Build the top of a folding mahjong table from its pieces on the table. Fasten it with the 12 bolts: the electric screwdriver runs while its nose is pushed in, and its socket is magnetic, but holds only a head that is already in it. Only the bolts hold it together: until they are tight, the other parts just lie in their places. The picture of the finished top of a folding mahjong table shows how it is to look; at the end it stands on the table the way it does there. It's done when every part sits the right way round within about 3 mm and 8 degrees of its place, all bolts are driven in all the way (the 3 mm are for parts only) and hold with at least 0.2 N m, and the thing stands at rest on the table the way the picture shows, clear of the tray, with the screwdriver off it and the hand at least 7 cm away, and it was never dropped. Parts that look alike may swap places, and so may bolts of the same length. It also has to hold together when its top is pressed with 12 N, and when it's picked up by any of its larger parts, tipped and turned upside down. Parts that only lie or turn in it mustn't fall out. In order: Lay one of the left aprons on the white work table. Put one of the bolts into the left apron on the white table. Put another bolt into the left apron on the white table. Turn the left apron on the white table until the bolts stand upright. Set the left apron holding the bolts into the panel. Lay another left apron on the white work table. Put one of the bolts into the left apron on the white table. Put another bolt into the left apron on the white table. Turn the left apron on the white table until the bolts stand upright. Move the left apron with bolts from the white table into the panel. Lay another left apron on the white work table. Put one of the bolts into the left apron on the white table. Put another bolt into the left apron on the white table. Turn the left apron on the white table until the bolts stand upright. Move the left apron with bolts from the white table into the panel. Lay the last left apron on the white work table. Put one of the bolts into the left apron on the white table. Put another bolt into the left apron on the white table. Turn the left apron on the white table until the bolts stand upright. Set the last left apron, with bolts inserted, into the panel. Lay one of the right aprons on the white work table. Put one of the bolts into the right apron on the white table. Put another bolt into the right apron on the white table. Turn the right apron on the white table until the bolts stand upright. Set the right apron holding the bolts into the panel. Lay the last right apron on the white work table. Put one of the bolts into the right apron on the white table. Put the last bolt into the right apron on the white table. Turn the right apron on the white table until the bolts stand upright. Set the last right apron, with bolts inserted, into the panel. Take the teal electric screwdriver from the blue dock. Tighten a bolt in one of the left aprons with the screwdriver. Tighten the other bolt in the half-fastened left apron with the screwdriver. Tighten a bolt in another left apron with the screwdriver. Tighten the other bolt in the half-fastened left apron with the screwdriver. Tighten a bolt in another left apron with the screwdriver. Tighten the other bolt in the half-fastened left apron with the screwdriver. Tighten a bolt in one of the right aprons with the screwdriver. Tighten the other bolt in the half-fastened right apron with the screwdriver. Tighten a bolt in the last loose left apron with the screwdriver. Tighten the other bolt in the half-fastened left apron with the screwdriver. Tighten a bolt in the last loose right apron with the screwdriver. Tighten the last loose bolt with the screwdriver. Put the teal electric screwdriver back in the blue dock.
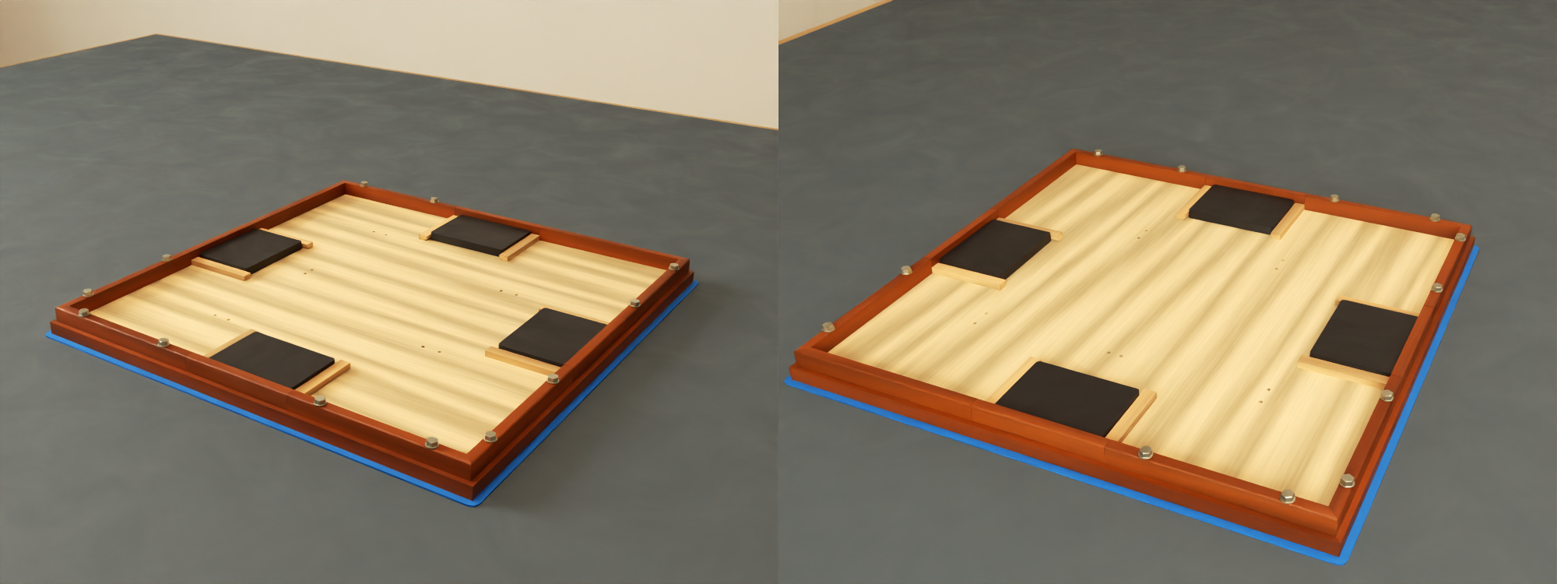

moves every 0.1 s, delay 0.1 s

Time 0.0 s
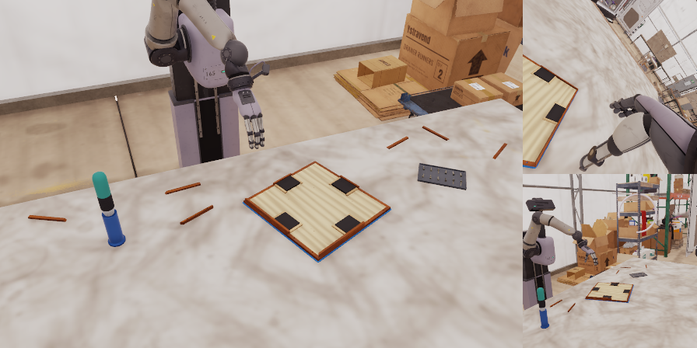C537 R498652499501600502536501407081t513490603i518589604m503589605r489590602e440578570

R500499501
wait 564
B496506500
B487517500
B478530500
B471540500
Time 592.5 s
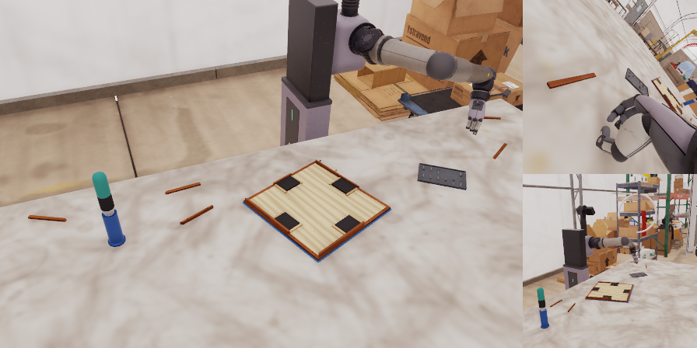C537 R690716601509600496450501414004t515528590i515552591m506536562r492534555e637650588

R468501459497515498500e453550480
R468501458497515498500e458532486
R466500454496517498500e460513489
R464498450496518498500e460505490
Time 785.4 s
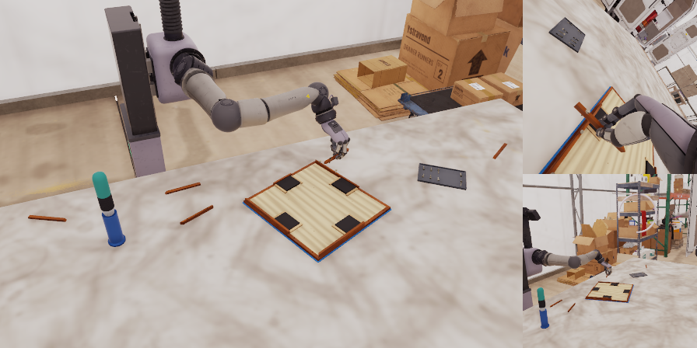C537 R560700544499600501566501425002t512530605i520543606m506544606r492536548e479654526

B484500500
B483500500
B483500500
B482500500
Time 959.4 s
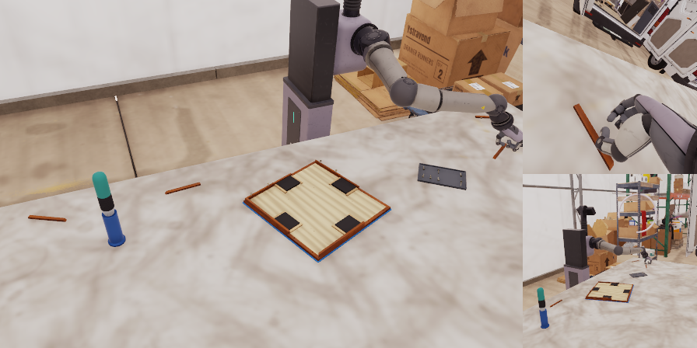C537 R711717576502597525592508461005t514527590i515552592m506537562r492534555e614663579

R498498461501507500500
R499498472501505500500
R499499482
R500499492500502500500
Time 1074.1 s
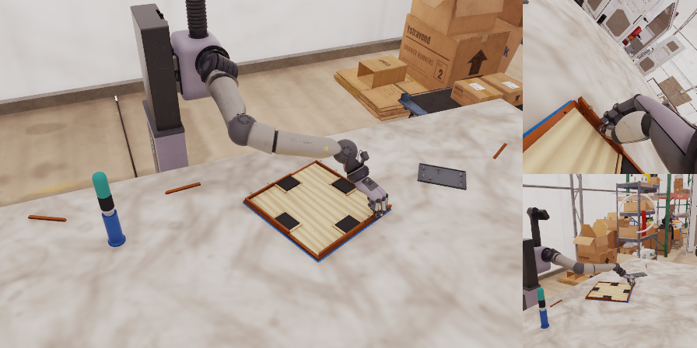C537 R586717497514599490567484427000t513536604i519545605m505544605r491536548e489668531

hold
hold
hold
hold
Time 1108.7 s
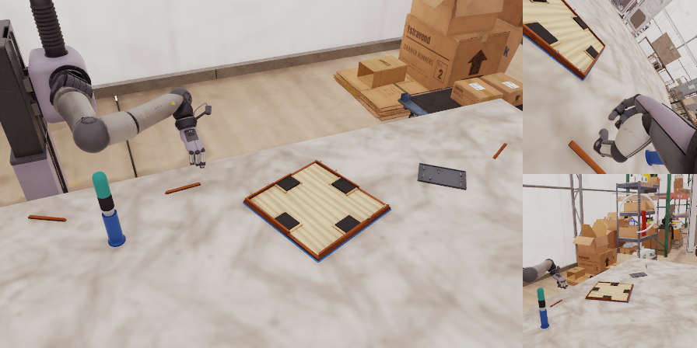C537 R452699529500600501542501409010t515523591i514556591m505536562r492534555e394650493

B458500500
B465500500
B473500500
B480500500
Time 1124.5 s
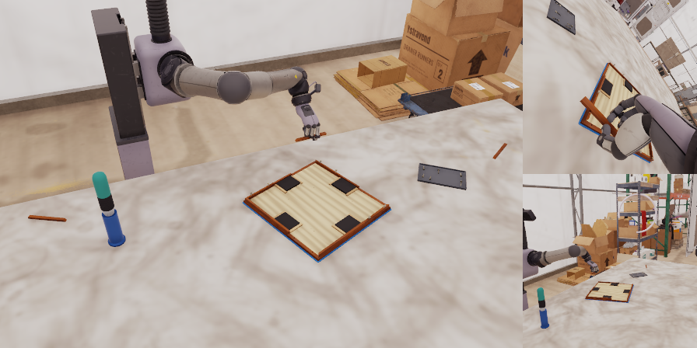C537 R549700570499600502542502409000t515530590i516549591m505537553r492536547e491636536

B578500500
B578499500
B578499500
B578500500
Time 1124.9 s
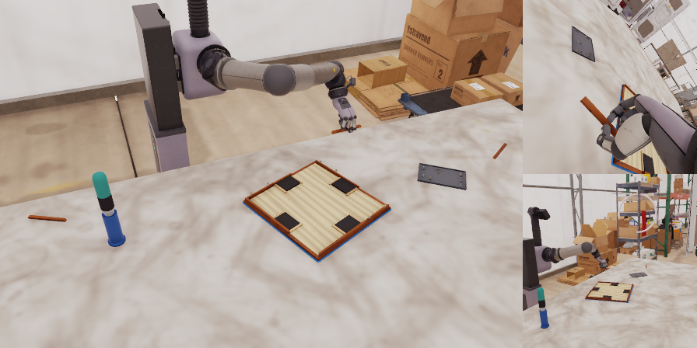C537 R576700581499600501542502409000t515530590i516549591m505537553r492536547e514636545

B578500500
B577500500
B576499500
B575499500
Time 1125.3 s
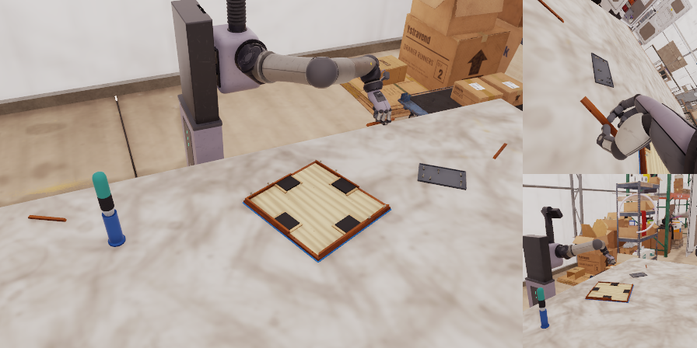C537 R610700594499600501542502409000t515530590i516549591m505537553r492536547e552636560

B573500501
B571500501
B569500500
B568499500
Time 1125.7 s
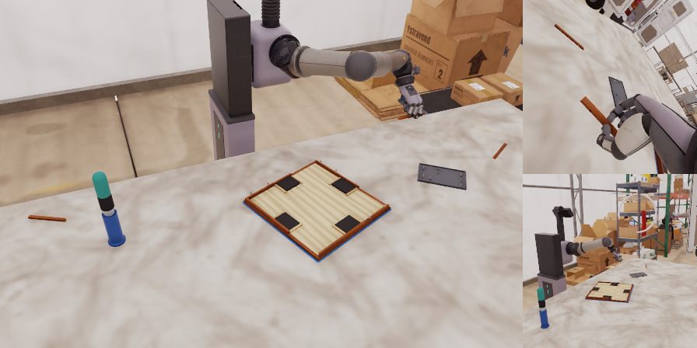C537 R638700606499600501543502410000t515530590i516549591m505537553r492536547e580636571

B565499500
B562499500
B559500500
B557500500
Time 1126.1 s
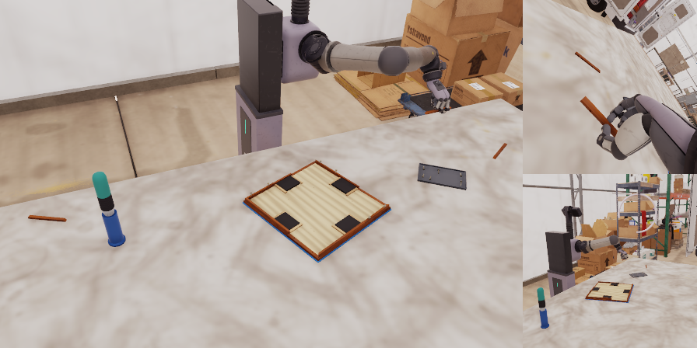C537 R661700614499600501543502410000t515530590i516549591m505537553r492536547e599636578

B553500500
B550500500
B546500500
B542500500
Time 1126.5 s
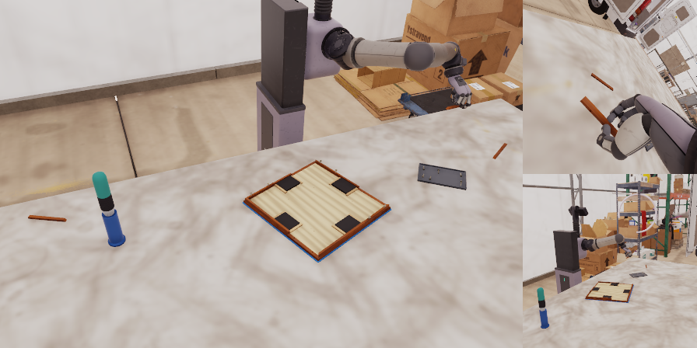C537 R681700622499600501543502410000t515530590i516549591m505537553r492536547e621636587

B538500500
B535500500
B531499500
B526499500
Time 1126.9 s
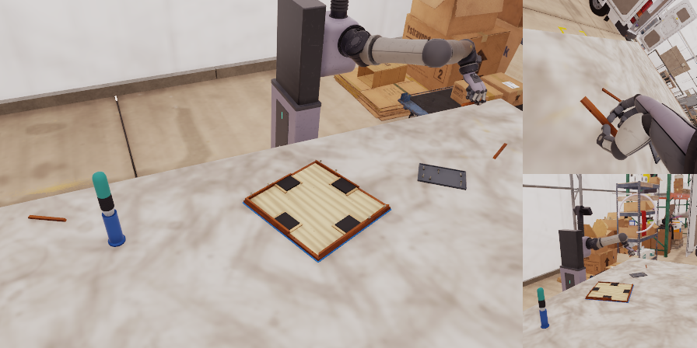C537 R696700628499600501543502410000t515530590i516549591m505537553r492536547e636636593

B521500500
B517500500
B513500500
B508500500
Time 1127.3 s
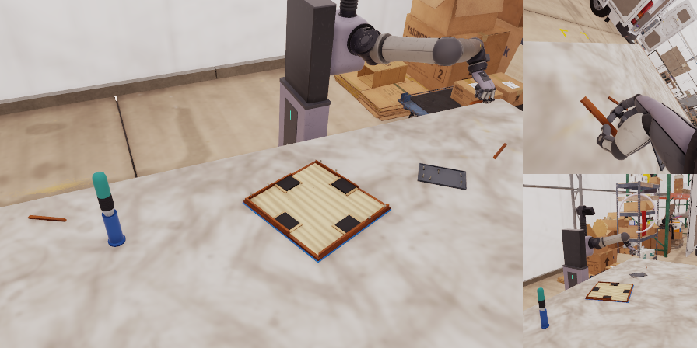C537 R704700631499600501543502410000t515530590i516549591m505537553r492536547e646636596

B504500500
hold
hold
hold
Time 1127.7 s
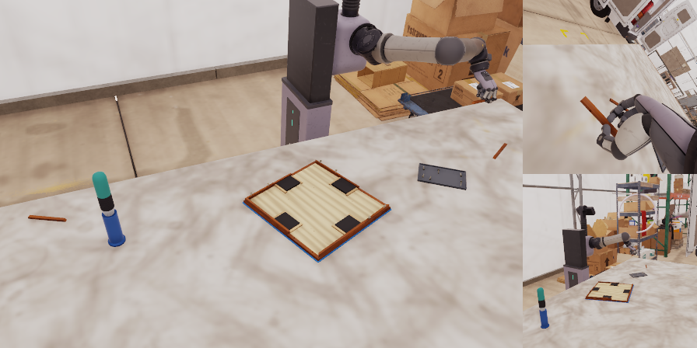C537 R705700631499600501543502410000t515530590i516549591m505537553r492536547e647636597

hold
hold
Ri500494497
hold
Ri501494497
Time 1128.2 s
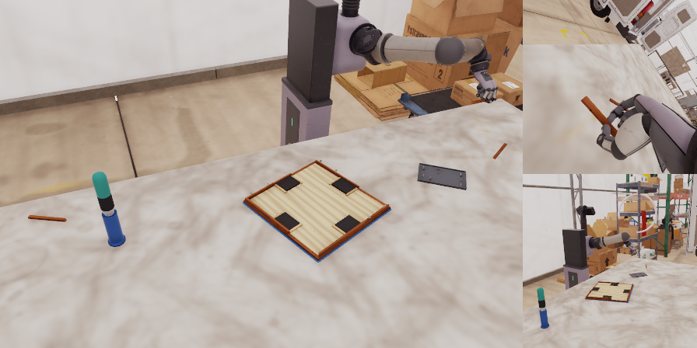C537 R705700631499600501543502410000t515530590i515549591m505537553r492536547e647636597

hold
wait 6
R500500501500498500500
R500500501500496500500
R501501502500491500500
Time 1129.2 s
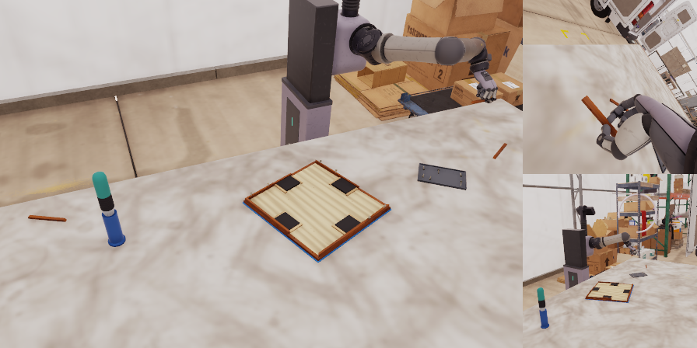C537 R705700631499600502544502410000t515530590i515549591m505537553r492536547e647636597

R502502503500486500500
R503504503500482500500
R504505503500479500500
R505504503500478499500
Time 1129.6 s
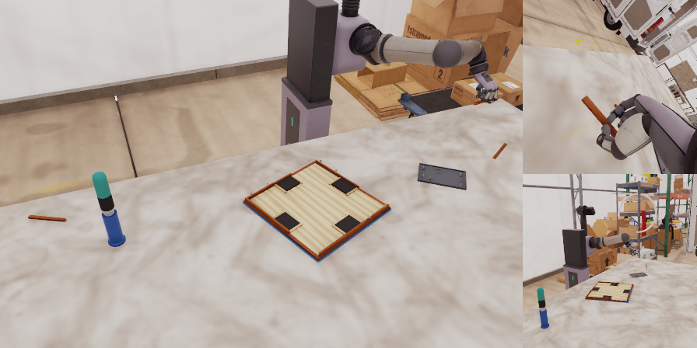C537 R706701632499600502561502421000t515530590i515549591m505537553r492536547e645638594

R504504503500477499500
R504505504500477499500
R504504504500478500500
R504505504500478500500
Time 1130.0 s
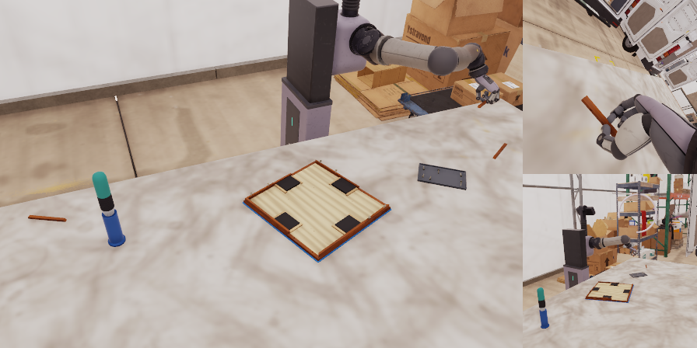C537 R708703633499600502578502438000t515530590i515549591m505537553r492536547e642642591

R504504504500478500500
R504505504500477499500
R504505504500477500500
R504505504500478500500
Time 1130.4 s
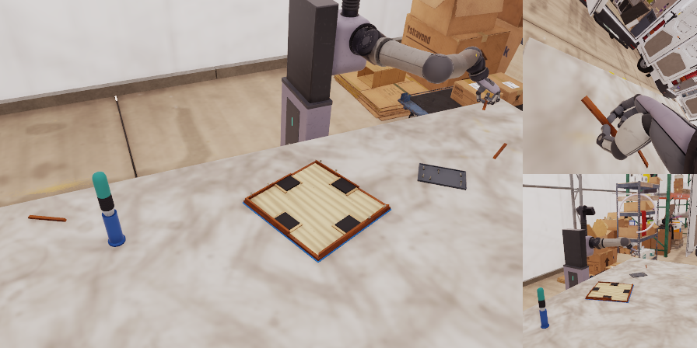C537 R710705634499600501593502464000t515530590i515549591m505537553r492536547e637648587

R504504503500478500500
R504504504500478499500
R504505504500478499500
R505505504500478499500
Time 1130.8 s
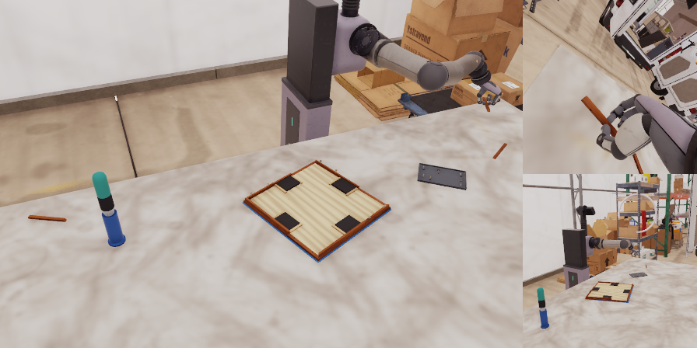C537 R711706635499600501599501487000t515530590i515549591m505537553r492536547e635652585

R505505503500478500500
R505504503500477500500
R504504503500477500500
R504504503500477500500
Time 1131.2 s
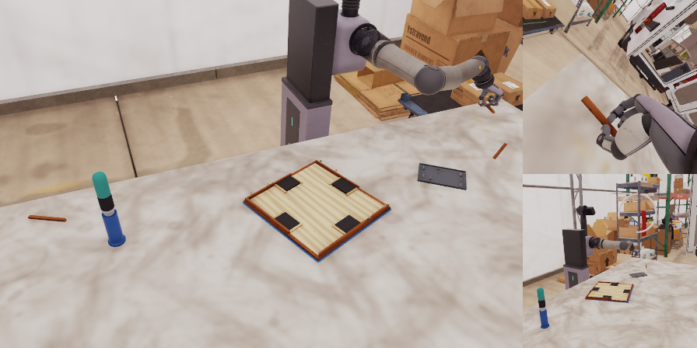C537 R713708636499600501599501514000t515530590i515549591m505537553r492536547e633655584

R504505504500478500500
R504505504500478500500
R504505504500478500500
R504504503500477500500
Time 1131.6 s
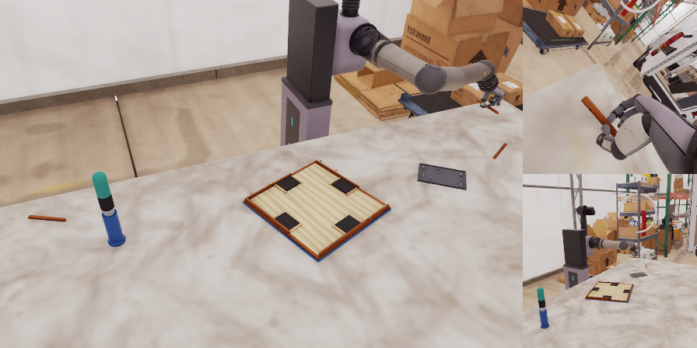C537 R715710637499600501592501540000t515530590i515549591m505537553r492536547e633654584

R504504503500477500500
R505504503500478500500
R505504504500478500500
R505504504500478499500
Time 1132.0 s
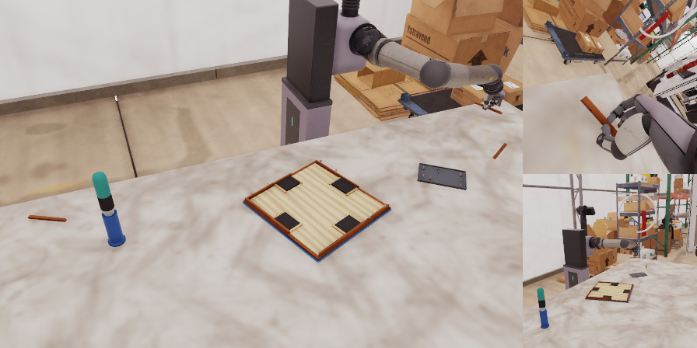C537 R717712638498600501578501563000t515530590i515549591m505537553r492536547e636650586

R504504504500477499500
R504505503500477499500
R504504503500477500500
R504505504500478500500
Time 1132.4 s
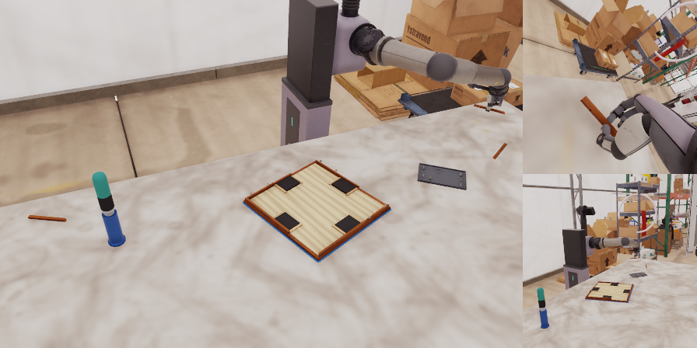C537 R719714639499600501555500583000t515530590i515549591m505537553r492536547e643646591

R504504504501478500500
R504505504501478500500
R504505504500477500500
R504505504500477500500
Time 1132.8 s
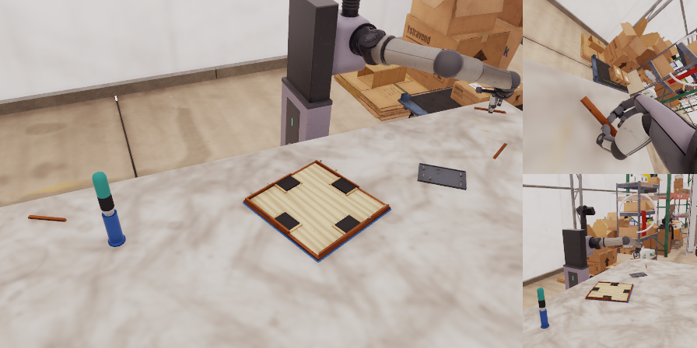C537 R720716641498600501532499595000t515530590i515548591m505537553r492536547e649646596

R504505504500478499500
R503508503500483499500
R502511502500489499500
R501512502500495500500
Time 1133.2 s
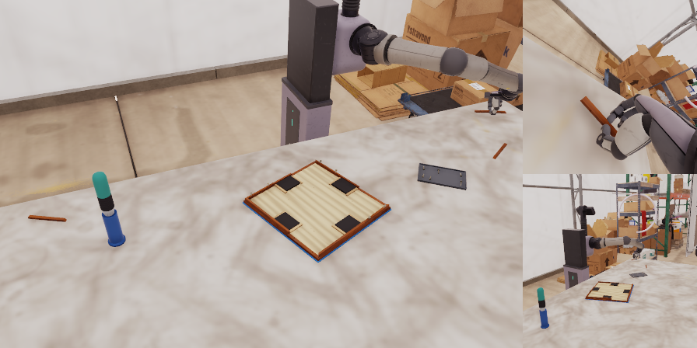C537 R722718642499600501511499599000t515530590i515548591m505537553r492536547e654647601

R500509501
R499506501
R499504501
R499503501
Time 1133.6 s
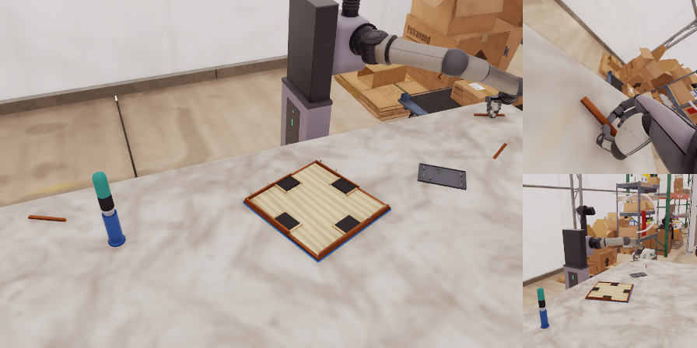C537 R722722642499600501509499600000t515530590i515548591m505537553r492536547e656649604

Ri501495497
Rt500503499i501497499
Rt500499500i500501500
Rt500498500i500502500
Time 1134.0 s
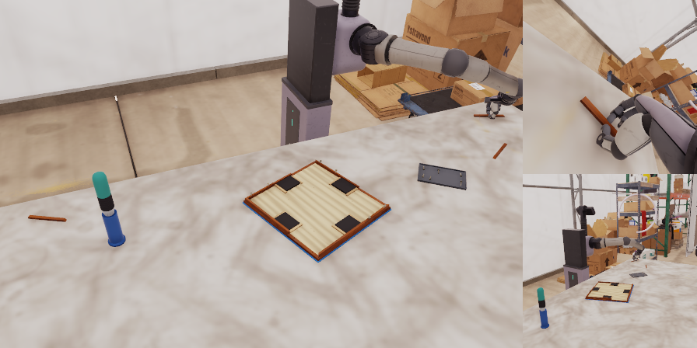C537 R722722642499600501509499600001t515530590i516549591m505537553r492536547e656649604

Rt500497500i499503500
Rm500499503r500499503
Rt500499500i500501500m500499506r500498505
Rt499495500i499504500m500499506r500498506
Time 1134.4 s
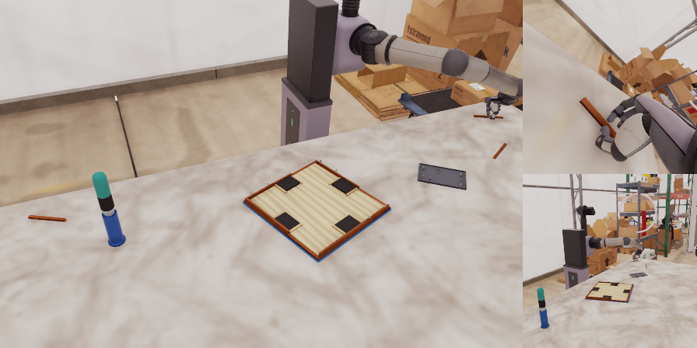C537 R722722642499600501509499600004t515527590i515552591m505537555r492536549e656649604

Rm500500505
Rm500500503r500499503
Rt500499500m500500502r500500502
Ri500501500
Rm500500501r500500501
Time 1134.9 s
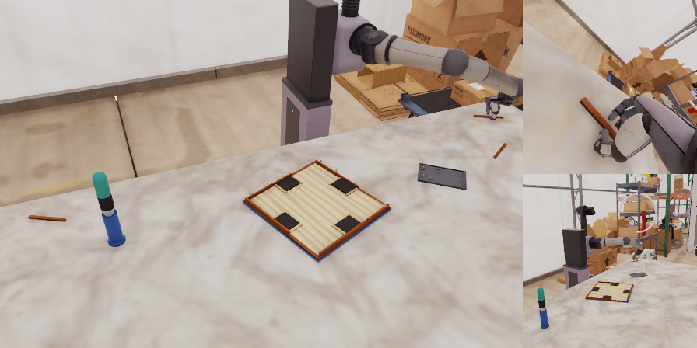C537 R722722642499600501509499600010t515523590i514556591m505536562r492534555e656649604

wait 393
R499496500
R498491498500501500500
R496487490500505501500t500501500i500499500
R493485476500512502500t500503499i500497499m500500499r500500499
R490487461500520503500t501505498i501495498m500500498r500500498
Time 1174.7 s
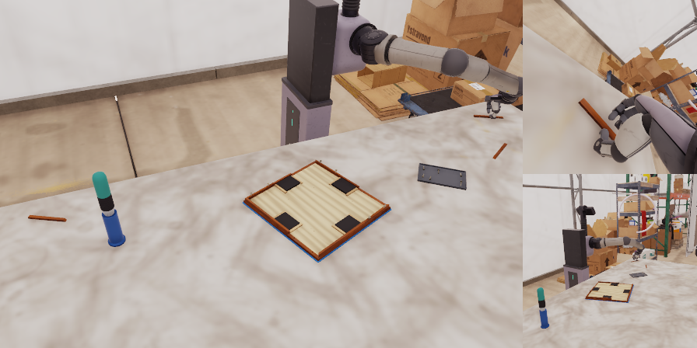C537 R721719640498600501512499599010t515524590i514556591m505536562r492534555e653648601

R486492448500527505500t500506498i501494498m500500497r500500497
R484496442500531506500m500500497
R483498439500532506500t500504499m500500497r500500498
R483499438501532506500i500498500m500500497r500500498
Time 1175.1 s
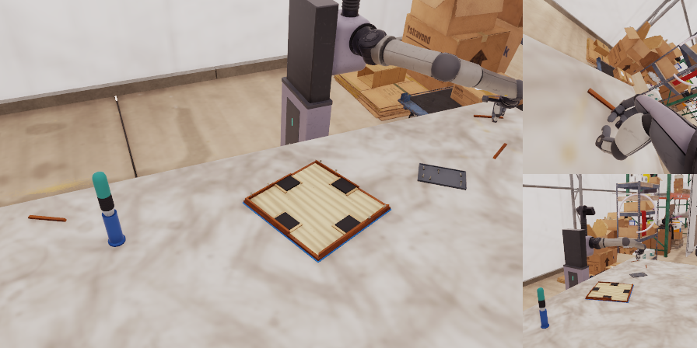C537 R718717625494600502538500593001t515529588i515550589m505536559r492534553e644649592

R483499437502532505500t500503500i500498500r500500498
R483499436502533505500t499496502i499503502m500500503r500500504
R484499436502533505500e466525488
R484499436503533505500t500496502
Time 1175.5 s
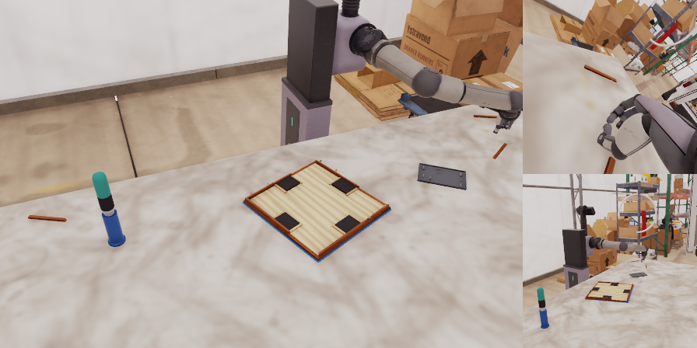C537 R713716603489599508570502571000t515531589i515549590m506536557r492534552e629658583

R483498436503532505500m500500502
R482498437504532504500m500500502
R482498438504532504500
R484498443504530503500
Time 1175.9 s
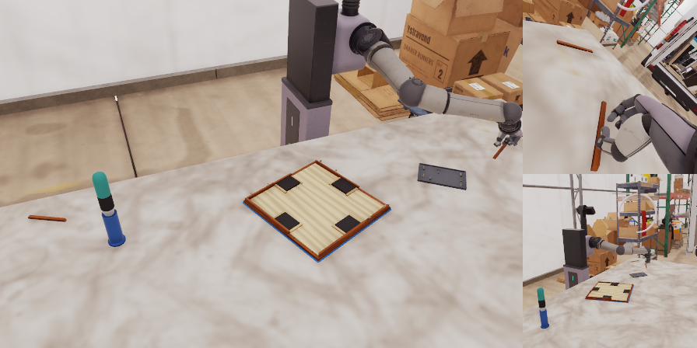C537 R707716578488598518594505535004t515527591i515552591m506536561r492534555e618665580

R486498451503526503500m500501501
R489499462502520502500
R492499474501514502500
R495499484500508501500
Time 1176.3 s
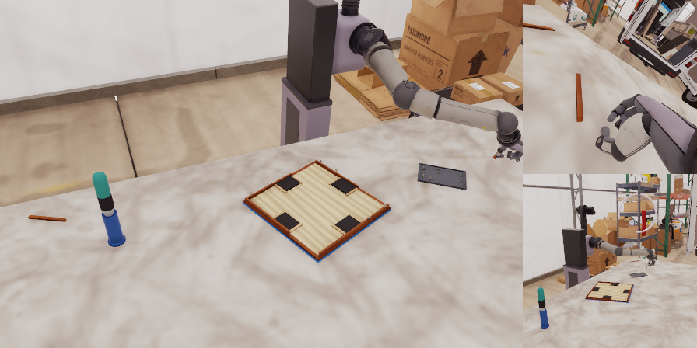C537 R702716561491596525600508506005t515527591i515552591m506537562r492534555e616666579

R498499493500504500500
hold
hold
hold
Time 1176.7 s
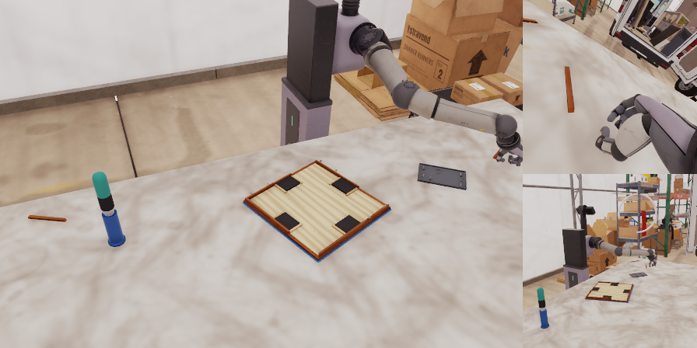C537 R702716558492596526600508501005t515527591i515552591m506537562r492534555e616666579

hold
B499500500
B493500500
B482501499
R498498500500500500500 B468502499
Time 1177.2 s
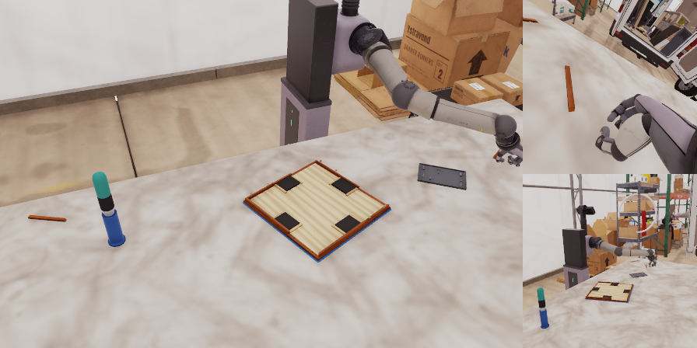C537 R700716557492596526600508501005t515527591i515552591m506537562r492534555e615666579

B456503499
B446503498
B440503498
R499499501 B436503498
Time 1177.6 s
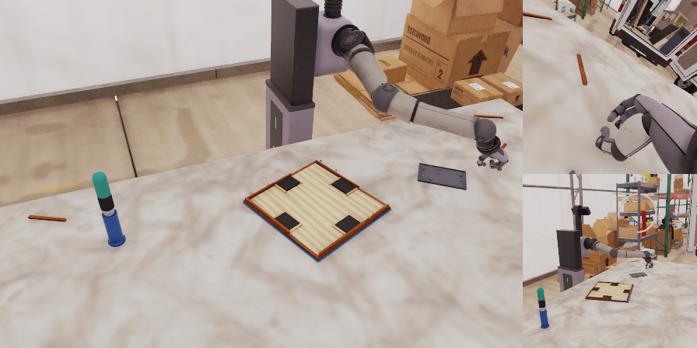C537 R681716550492596526600508500005t515527591i515552591m506537562r492534555e599666574

B435503498
B437503497
B442503498
B450503498
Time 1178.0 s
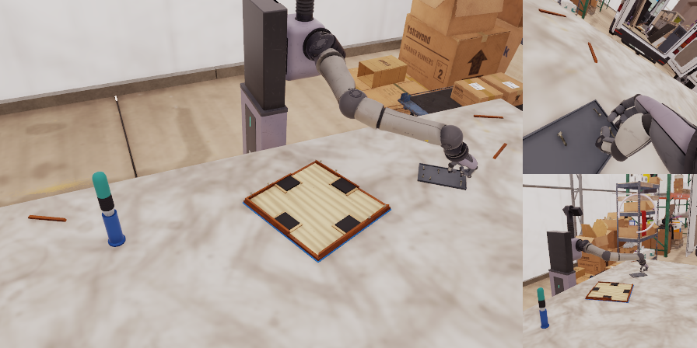C537 R651716540493596526600508499005t515527591i515552591m506537562r492534555e567666563

B461502499
B473501499
B487501499
hold
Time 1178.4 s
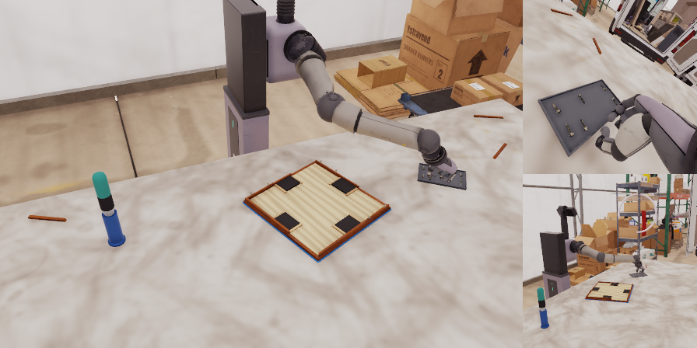C537 R639716536493596526600508499005t515527591i515552591m506537562r492534555e556666559

hold
hold
hold
hold
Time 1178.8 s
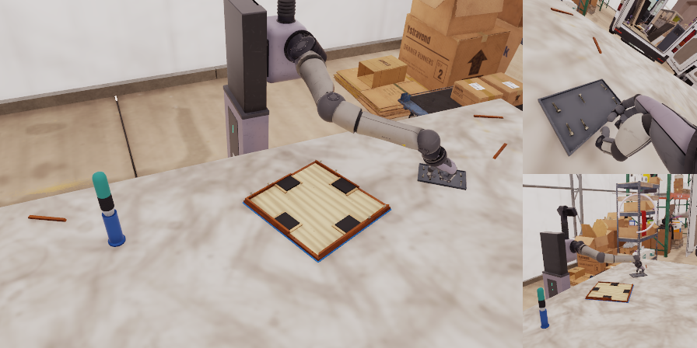C537 R640716536492596526600508499005t515527591i515552591m506537562r492534555e555666559

hold
hold
hold
hold
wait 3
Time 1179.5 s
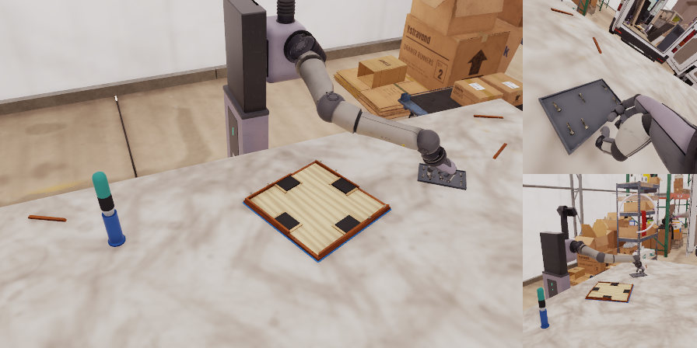C537 R640716536492596526600508499005t515527591i515552591m506537562r492534555e555666559

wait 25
R498501505500498499500
R497504510500496497500
R494510517500493494500
R492514520500492492500
